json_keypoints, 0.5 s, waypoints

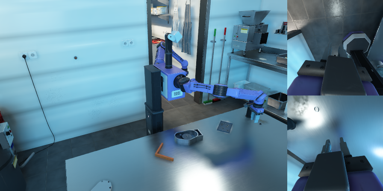R 504 -572 88, 2 1 -100, -25 -97 -1, 32. L 440 376 105, 1 0 -100, -24 -97 0, 25. Base. Camera -726 -1502 964, 29 85 -43, 94 -35 -5
{"right": {"points": [502.2, -572.6, 207.5, 510.5, -546.6, 87.9, 497.5, -596.5, 87.2]}, "left": {"points": [438.3, 375.5, 225.3, 434.2, 354.1, 105.2, 445.1, 397.4, 105.4]}, "base": [0.0, 0.0, 0.000]}

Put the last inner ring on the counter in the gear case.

{"right": {"points": [502.6, -578.0, 204.1, 509.8, -552.0, 84.4, 496.6, -601.8, 83.9]}, "left": {"points": [448.4, 370.6, 222.4, 443.6, 349.1, 102.4, 454.8, 392.3, 102.5]}, "base": [83.9, 0.0, 0.000]}
